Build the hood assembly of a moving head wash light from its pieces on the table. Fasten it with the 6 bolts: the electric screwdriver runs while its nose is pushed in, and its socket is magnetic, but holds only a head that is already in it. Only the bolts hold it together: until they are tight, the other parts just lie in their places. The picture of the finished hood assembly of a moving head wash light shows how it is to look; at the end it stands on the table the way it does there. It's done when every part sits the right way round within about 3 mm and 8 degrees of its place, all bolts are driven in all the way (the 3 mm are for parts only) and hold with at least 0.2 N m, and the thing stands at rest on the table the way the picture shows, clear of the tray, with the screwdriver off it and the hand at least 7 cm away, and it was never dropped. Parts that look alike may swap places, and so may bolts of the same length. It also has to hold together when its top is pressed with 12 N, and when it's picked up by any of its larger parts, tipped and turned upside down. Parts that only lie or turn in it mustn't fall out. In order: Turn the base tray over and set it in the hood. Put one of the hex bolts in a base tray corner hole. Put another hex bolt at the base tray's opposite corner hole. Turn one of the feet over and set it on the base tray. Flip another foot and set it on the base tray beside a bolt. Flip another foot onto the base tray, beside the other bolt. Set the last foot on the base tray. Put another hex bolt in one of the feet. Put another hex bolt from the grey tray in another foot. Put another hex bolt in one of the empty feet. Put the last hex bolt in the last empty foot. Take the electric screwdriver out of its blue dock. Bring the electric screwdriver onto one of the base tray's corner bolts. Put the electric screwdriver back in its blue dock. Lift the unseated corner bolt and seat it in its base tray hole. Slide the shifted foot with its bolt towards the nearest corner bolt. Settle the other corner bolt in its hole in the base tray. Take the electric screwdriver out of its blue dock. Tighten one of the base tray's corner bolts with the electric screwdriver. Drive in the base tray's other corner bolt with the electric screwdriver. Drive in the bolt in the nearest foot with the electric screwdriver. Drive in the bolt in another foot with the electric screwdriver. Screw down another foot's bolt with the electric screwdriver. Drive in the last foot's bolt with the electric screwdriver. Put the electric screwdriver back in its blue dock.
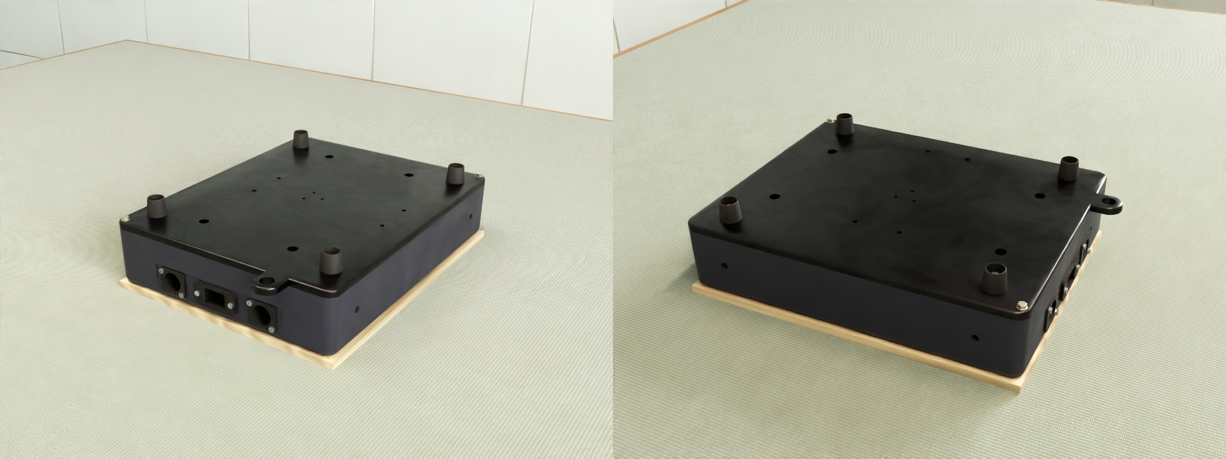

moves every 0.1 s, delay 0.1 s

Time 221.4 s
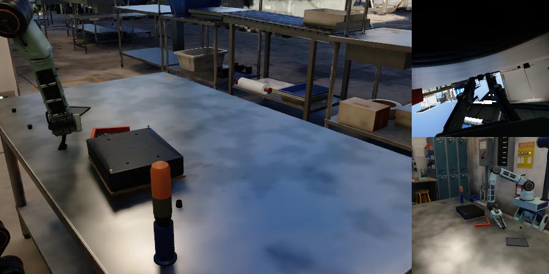C522 R372627591474535590404501472030e380521501

R499500501
hold
hold
hold
hold
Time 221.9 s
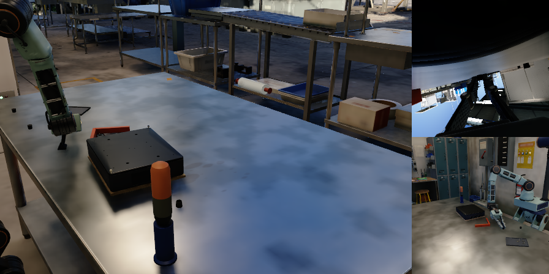C522 R372627592474535590404502472015e380521501

R500498501496500499500
R500494501491500497500
R499491501483500495500
R499492501476500493500
R499494502471499492500
